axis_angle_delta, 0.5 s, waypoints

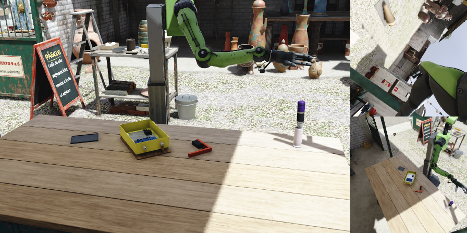R 640 -564 1166, 55 -83 -7, 83 55 -6, 96, tips 15 -13 123, 21 102 125, 4 106 125, -12 107 122. Base. Camera 42 -2305 1590, -2 93 -37, 100 1 -3

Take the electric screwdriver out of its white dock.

position: -3.5 -4.6 0.2; rotation: 0.21 0.54 -0.82 2.7; thumb: 0.0 0.0 0.0; index: 0.0 0.4 -0.2; middle: 0.0 0.0 -0.1; ring: 0.0 0.0 0.1
base: 0.0 0.0 0.0
